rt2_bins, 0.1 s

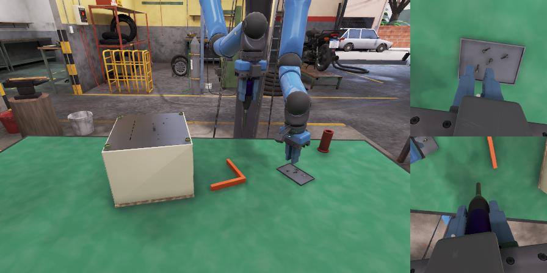R 468 160 275, -1 0 -100, 70 -71 -1, 31. L 447 348 62, -13 10 -99, 56 83 1, 16. Base. Camera 1181 369 492, -78 -42 -46, -47 88 1

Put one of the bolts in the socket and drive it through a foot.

0 128 128 128 128 128 128 197 128 128 126 128 128 128 232 128 128 128
